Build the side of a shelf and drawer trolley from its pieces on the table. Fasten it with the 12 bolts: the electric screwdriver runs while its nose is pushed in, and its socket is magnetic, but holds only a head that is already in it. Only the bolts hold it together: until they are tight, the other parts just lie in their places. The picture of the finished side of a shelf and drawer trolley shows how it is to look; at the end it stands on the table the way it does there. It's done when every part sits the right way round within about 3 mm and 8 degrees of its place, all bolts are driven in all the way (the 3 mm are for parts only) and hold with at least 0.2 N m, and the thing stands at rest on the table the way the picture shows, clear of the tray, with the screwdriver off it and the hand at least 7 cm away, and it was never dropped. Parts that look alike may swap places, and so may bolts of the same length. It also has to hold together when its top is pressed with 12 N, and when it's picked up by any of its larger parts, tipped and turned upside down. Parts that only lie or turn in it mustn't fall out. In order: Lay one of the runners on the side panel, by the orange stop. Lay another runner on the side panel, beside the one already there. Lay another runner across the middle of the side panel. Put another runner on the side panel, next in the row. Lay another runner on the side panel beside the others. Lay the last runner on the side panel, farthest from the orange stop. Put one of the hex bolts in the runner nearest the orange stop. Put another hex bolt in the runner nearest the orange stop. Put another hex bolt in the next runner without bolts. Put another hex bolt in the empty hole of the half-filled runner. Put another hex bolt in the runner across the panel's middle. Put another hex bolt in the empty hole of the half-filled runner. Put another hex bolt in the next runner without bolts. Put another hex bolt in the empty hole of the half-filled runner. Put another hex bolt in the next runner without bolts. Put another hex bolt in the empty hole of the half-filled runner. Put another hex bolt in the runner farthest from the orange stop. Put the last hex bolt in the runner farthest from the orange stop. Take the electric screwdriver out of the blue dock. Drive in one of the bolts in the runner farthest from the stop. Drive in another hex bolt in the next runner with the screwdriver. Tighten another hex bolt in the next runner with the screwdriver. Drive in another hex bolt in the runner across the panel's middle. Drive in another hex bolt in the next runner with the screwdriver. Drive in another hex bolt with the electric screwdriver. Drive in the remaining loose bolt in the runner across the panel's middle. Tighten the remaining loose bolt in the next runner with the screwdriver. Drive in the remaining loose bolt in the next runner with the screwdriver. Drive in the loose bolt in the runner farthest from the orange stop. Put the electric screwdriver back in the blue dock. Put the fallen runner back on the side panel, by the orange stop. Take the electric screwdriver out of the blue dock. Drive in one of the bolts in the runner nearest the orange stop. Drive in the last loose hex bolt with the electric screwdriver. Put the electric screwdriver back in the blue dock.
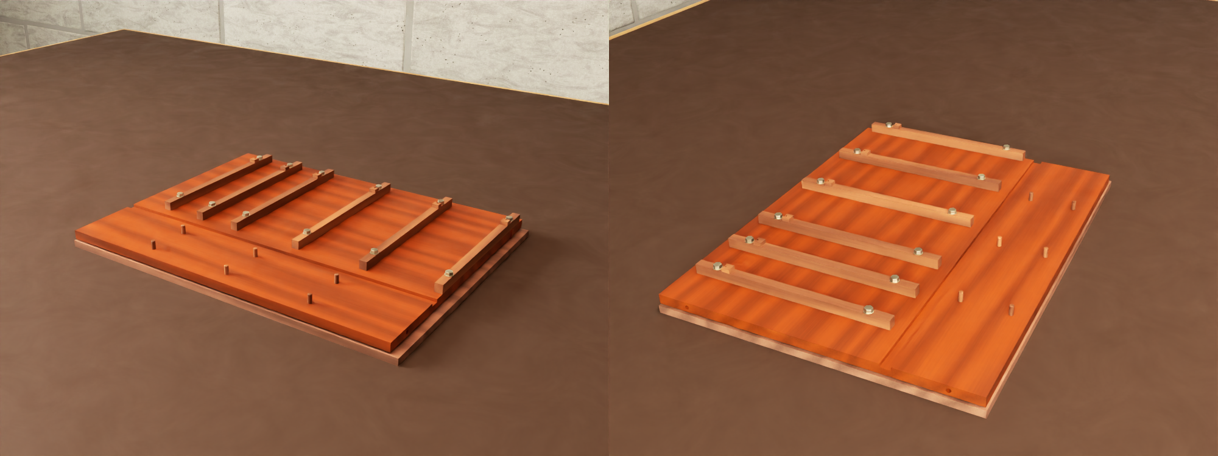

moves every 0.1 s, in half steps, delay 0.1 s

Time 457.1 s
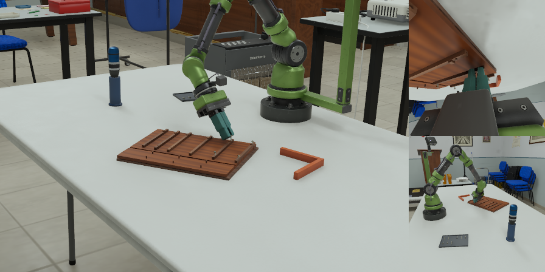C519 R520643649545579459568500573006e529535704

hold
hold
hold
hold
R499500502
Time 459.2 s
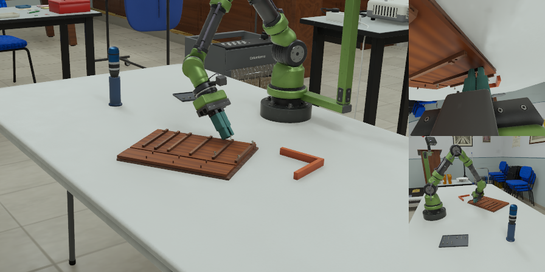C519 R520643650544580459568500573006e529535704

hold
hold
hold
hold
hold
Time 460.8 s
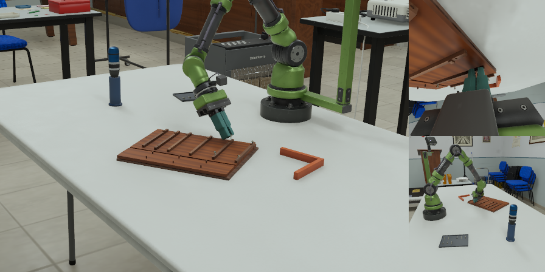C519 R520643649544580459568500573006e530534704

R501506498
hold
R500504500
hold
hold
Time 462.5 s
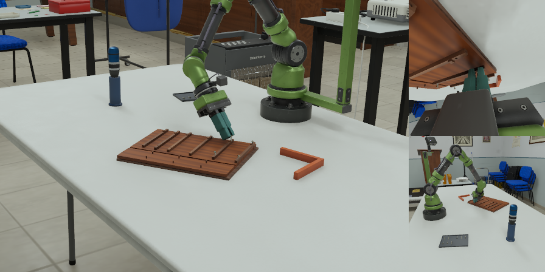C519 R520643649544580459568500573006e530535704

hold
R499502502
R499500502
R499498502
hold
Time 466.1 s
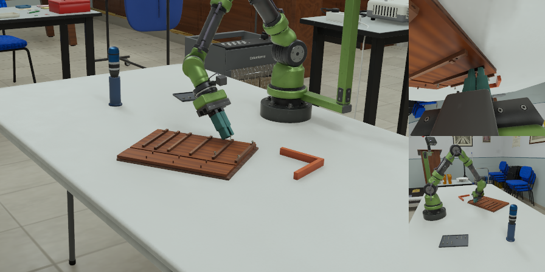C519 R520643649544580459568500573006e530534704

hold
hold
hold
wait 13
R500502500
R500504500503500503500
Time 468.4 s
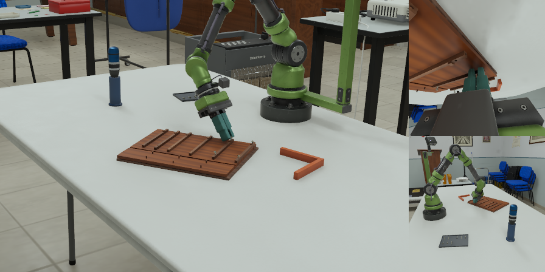C519 R520644649541583462568500573006e531534703

R500500500500500500506
hold
hold
hold
hold
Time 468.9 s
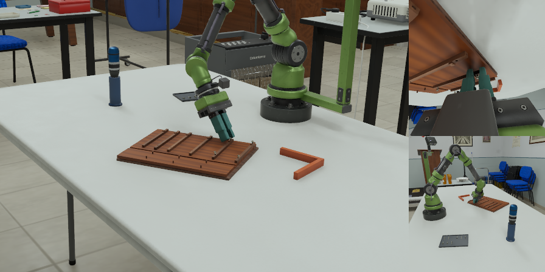C519 R520644649540584463568500573012e531534703

hold
hold
hold
hold
hold
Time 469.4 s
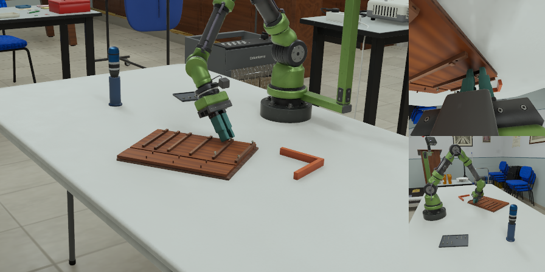C519 R520644649540584463568500573012e531534703

hold
hold
hold
hold
hold
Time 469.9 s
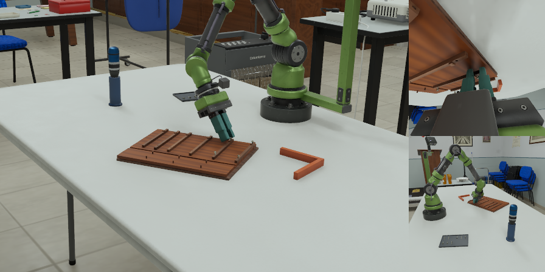C519 R520644649540584463568500573012e531534703

hold
hold
hold
hold
hold
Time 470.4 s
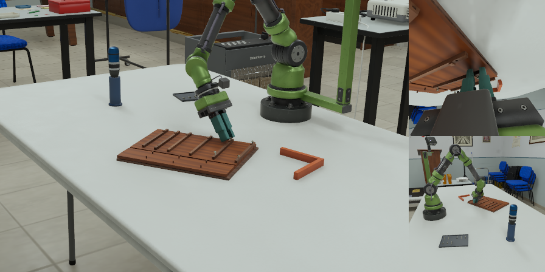C519 R520644649540584463568500573012e531534703

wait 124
R500494500
R502484501
R502476501
R500474500
R495472503501504502500
R485472510503512503500
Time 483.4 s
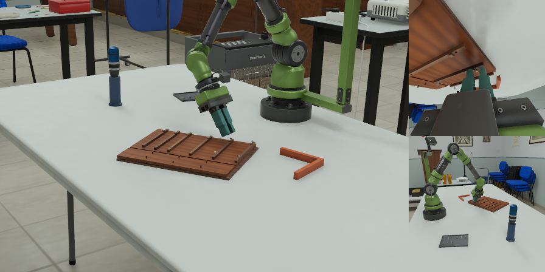C519 R520640649540584463568500573012e534532704

R474478520505522505500
R465488530509528507500
R459496534511532507500
R457500536511534507500
R456502538511534507500
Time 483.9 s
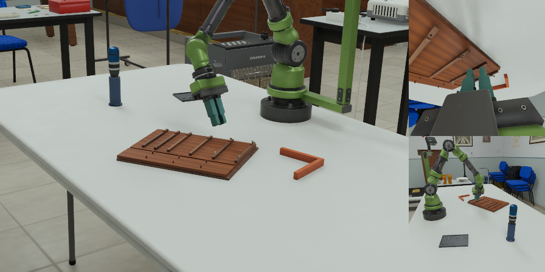C519 R512635656528588461582500558012e540527708

R458502540512534508500
R461502543513534506504
R463502544513534506500
R465500544513534504500
R466500547513536504497
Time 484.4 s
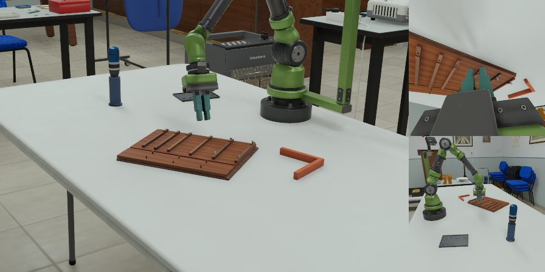C519 R501636667510593465596500528016e544525711

R468502547514534502500
R471502544512534501500
R472500542514534502508
R476502543515534500500
R475502545513534497500
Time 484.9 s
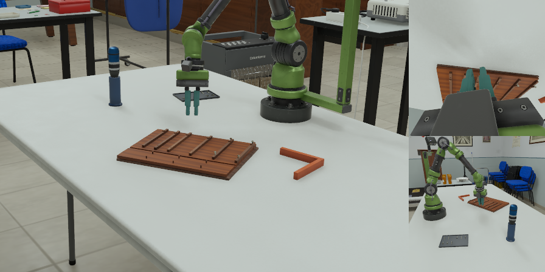C519 R493636679499597475600500496013e546524711

R477500547513534497500
R478498550513534497500
R478500550513534497500
R480500550514534495500
R482500551512534493500
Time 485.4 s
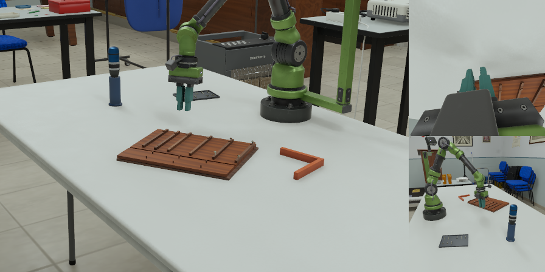C519 R486636692495599489593500464014e545525709

R482500551512534493500
R484500550512534493500
R487500548510534492500
R489502549510534492500
R490502551510534492504
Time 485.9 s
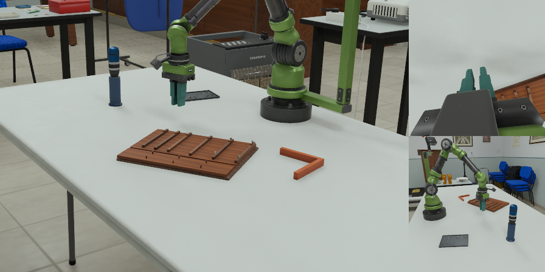C519 R482636706500600500577500436014e541528706

R491498554509534490500
R491496554507534489500
R494498552507534489500
R498500551507534489500
R500502552508534488500
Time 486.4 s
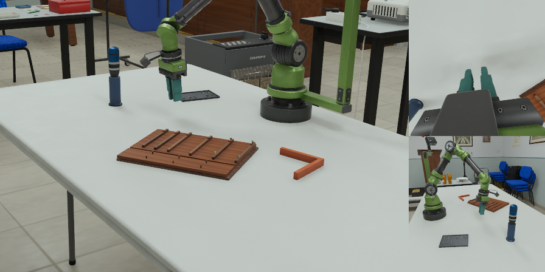C519 R480635722512599507549500413018e533532704

R501504550506534487500
R500502552504534487500
R502500552503534488503
R505500551503534488500
R507500550502534486500
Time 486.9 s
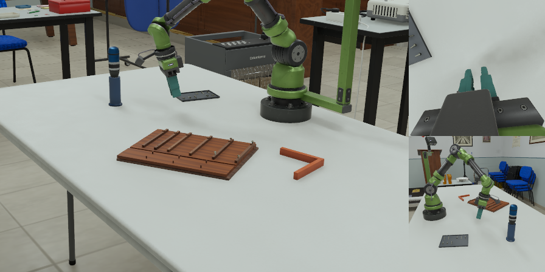C519 R480636734525597505522500402018e525537706

R509500550502534486500
R511502551501534488495
R513500551499534487500
R513500549497534487500
R513502549497534487505
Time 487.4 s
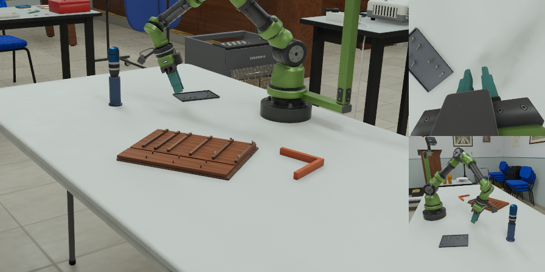C519 R483636748537593496489500401021e516543712

R513502549497534487500
R515500552497534487500
R519500553495534488500
R521502551493534488500
R522500548493534488500
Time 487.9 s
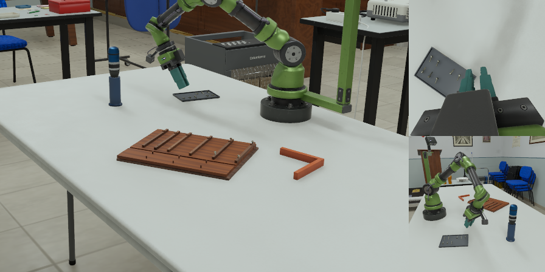C519 R488636763545587477455500411016e507551727

R520498547492534490500
R522498548492534490500
R525500546492534490500
R527502547492534492500
R529506545490534491500
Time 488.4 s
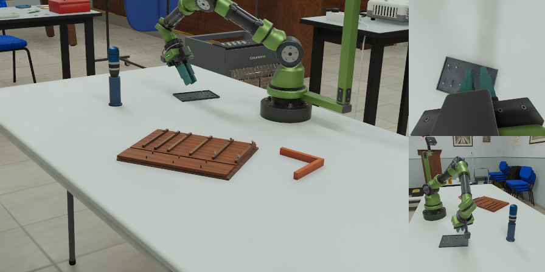C519 R493635775543580458431500428016e505556739

R530510543490532491500
R530514541489532493500
R527520538491528495500
R519528528493522496500
R512526516495514496500e494532521
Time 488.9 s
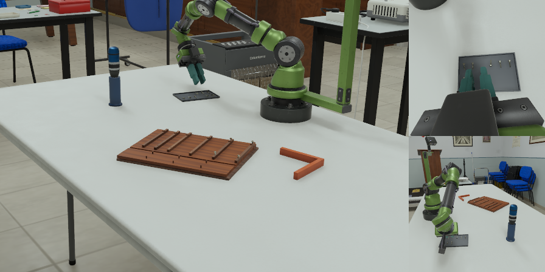C519 R501639787533573440412500452016e507562756

hold
R501504502
hold
R500500500
hold
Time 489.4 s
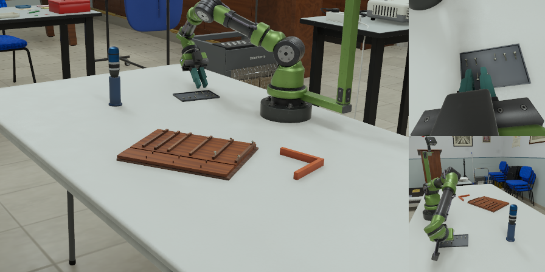C519 R502642789530571436410500457016e506567759

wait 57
R500502500500500500497
R502510501500500500507
R502520499
R502520499
R500516500
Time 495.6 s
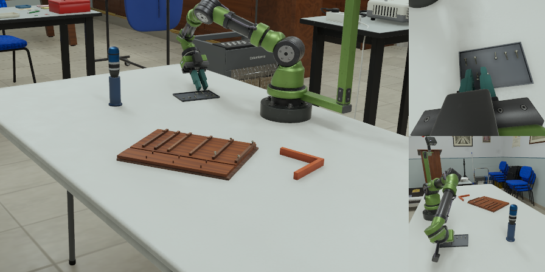C519 R502645788530571436410500457013e505569759

hold
R500502500
hold
R500500500
R500500500500500500503
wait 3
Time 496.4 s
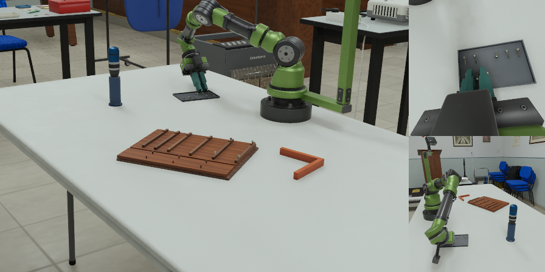C519 R502646788530571436410500457014e505570760

R500500500500500500496
hold
hold
R500500500500500500506
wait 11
R502500499
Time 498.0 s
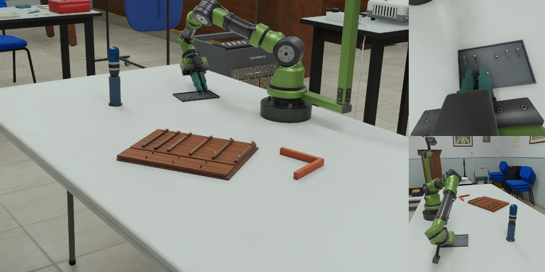C519 R502646788530571436410500457012e505570760

hold
R502500499
hold
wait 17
R499500502
hold
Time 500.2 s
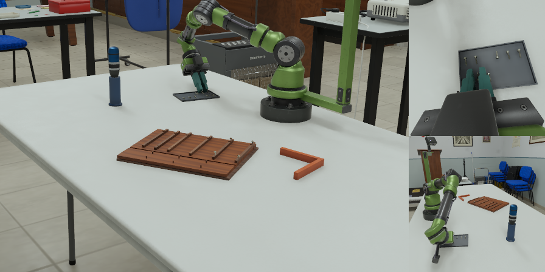C519 R503646788530571436410500457012e505569759

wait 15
R500500500500500500488
hold
hold
hold
hold
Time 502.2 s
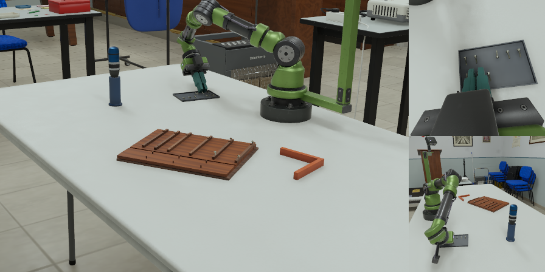C519 R503646788530571436410500457006e505569759

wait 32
R497486497502498501500
R489456493504492501500
R479442486506484502500
R468454474509474505500
R461472469511466507500
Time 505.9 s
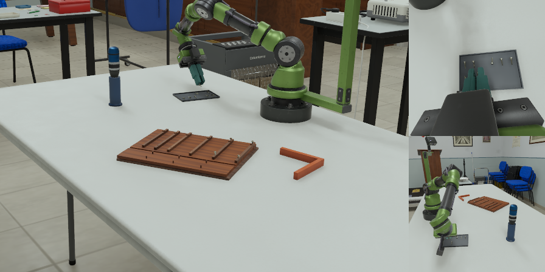C519 R500638786534573442414500450006e506564755

R460484464510464509500
R461490462510466509500
R463494461510466509500
R463496461509466511500
R461498460508466510500
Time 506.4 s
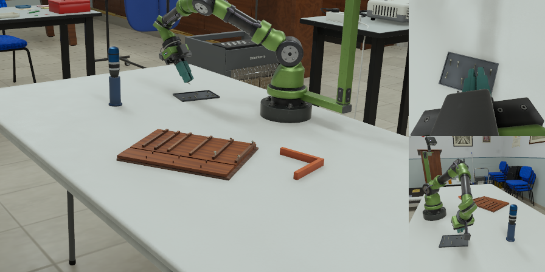C519 R488634775544583465437500422006e504557736

R461498460508466510500
R466498457507466512500
R471498455506466514500
R470498452505466514500
R470498452505466514500
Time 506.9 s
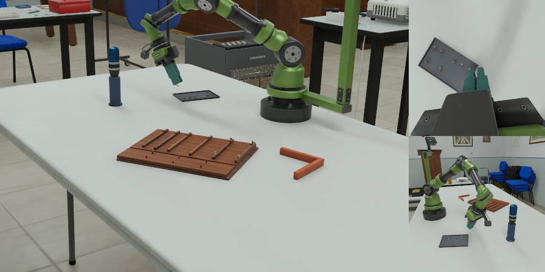C519 R479634763542589484466500406006e506553722

R472502451503466513500
R472502451503466513500
R475502449503466513500
R478502450502466515500
R481500449500466515500
